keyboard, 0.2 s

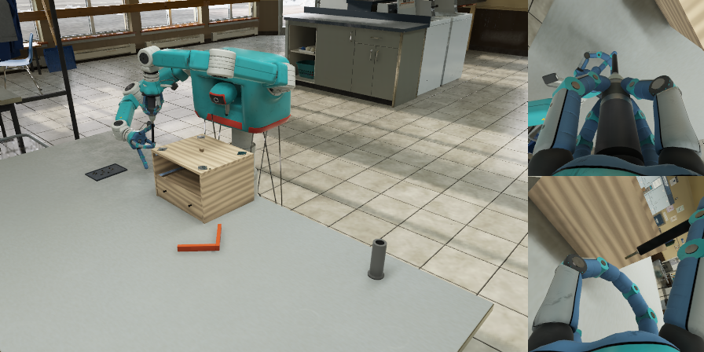R -466 690 1733, 75 12 -65, -62 -22 -75, 0, tips 0 -5 111, 92 0 112, 0 4 111, -92 0 113. L -436 528 1708, -8 99 7, 72 11 -69, 22, tips 0 16 122, 17 0 122, 0 -20 122, -19 0 122. Base. Camera 1588, 0 43 90, 100 0 0

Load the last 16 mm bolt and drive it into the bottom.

R> a20 r8 w16 k3 q1 j5 z6 thumb 0 -6 0 middle 0 6 0 L> d5 r6 s2 x15 middle 0 0 1 ring 0 0 1
